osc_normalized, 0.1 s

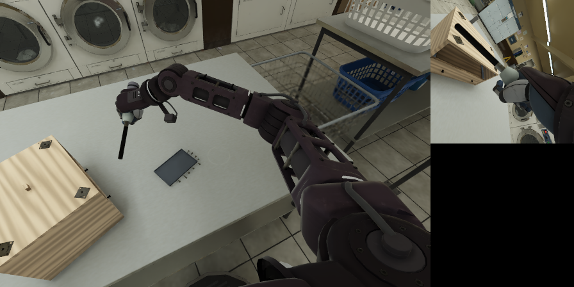R 601 3 285, 38 21 -90, 19 93 30, 0, tips 30 53 87, 17 30 60, 4 28 60, -7 24 55, -18 24 55. Base. Head -26 51. Camera 120 -35 695, 56 -27 -78, -44 -90 0

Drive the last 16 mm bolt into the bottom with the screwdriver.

[-0.064, -0.016, -0.058, 0.019, 0.154, -0.083, 1.00, 0.000, 0.000, 0.000, 0.000, 0.000, 0.000, 0.000, 0.000, 0.000, 0.000, 0.000, 0.000, 0.000, 0.000, 0.000, 0.000, 0.000, 0.000, 0.000, 0.000]
